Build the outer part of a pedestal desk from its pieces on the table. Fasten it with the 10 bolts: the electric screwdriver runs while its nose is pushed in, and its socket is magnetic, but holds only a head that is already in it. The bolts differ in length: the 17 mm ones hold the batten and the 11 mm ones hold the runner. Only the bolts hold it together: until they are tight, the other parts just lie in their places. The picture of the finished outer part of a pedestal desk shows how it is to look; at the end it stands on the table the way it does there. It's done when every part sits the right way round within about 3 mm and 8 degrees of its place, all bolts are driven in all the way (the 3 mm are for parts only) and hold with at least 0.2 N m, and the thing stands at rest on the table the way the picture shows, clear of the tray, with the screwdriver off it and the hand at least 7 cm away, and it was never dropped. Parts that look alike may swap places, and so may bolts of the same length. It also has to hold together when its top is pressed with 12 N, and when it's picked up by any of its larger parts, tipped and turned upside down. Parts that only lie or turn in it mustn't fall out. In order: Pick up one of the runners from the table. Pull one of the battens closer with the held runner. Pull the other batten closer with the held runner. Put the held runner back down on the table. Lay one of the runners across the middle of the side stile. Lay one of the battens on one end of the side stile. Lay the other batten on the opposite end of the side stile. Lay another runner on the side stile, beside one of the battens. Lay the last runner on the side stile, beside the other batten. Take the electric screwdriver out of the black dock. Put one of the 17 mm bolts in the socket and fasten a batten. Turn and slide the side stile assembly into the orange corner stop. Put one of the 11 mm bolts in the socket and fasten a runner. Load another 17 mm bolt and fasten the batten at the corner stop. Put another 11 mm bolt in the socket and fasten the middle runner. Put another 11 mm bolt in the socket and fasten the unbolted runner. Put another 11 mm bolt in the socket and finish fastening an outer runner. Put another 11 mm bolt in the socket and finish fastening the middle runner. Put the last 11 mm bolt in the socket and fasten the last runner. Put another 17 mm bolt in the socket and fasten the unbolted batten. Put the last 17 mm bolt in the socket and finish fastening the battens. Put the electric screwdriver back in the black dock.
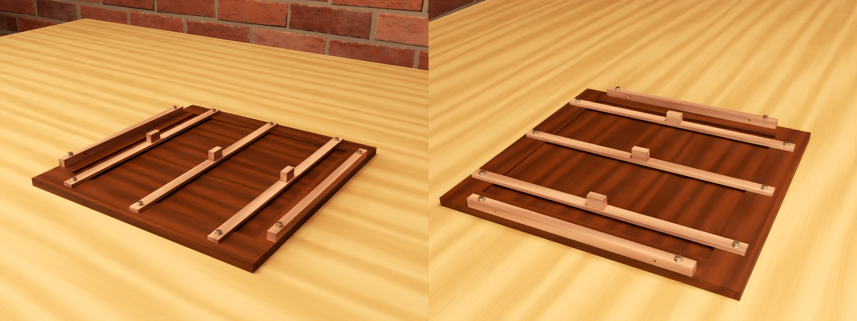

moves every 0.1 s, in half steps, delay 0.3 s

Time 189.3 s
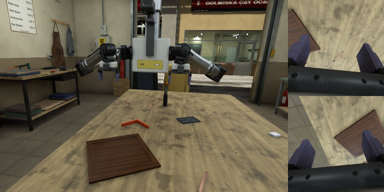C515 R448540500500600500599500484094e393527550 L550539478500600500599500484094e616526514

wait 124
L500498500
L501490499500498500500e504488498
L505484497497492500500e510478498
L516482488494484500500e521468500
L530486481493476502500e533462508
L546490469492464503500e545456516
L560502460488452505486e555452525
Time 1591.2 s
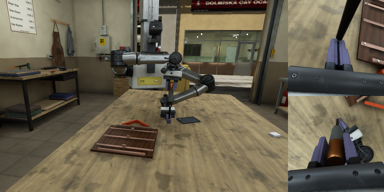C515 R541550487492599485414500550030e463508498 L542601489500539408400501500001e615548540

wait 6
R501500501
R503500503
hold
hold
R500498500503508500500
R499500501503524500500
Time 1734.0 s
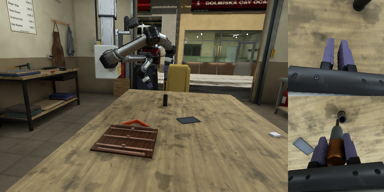C515 R549536616482598503516500599030e514471548 L520580651556582484473500404011e515511731

R500500500
hold
hold
hold
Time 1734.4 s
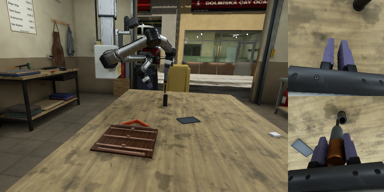C515 R549539616482598503517500599030e514472548 L520580651556582484473500404011e515511731

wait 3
R501498501
R504500504
R508504509
R511512518
R514520523
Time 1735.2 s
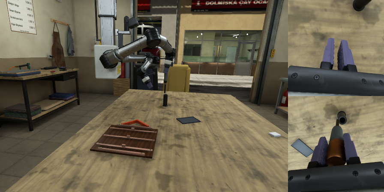C515 R549539616482598503517500599030e514472549 L520580651556582484473500404011e515511731

R515536519
R512550511e515524519
R507560504
R501564501
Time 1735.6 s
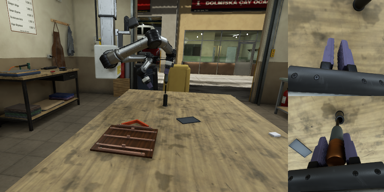C515 R551543620482598503516500599030e517476553 L520580651556582484473500404011e515511731

R499566499
R499562499e510530506
R501548499
R503530500
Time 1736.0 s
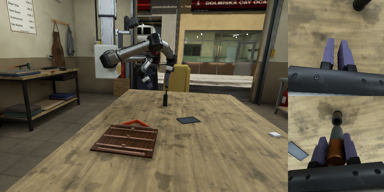C515 R552556620482598503517500599030e520482555 L520580651556582484473500404011e515511731

R501514501
hold
hold
hold
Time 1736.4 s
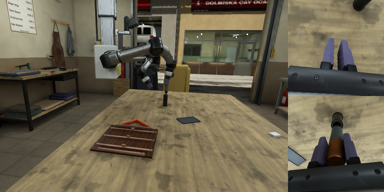C515 R552565620482598503517500599030e521486556 L520580651556582484473500404011e515511731

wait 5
R500500500
R499502499
R497506500
R497508500
R497508500
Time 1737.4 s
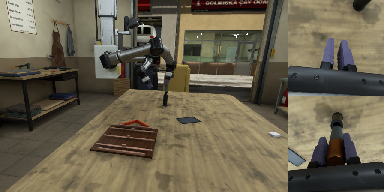C515 R552565620482598503517500599030e521486556 L520580651556582484473500404011e515511731

R497506500
R499506499
R500508500
R500508500
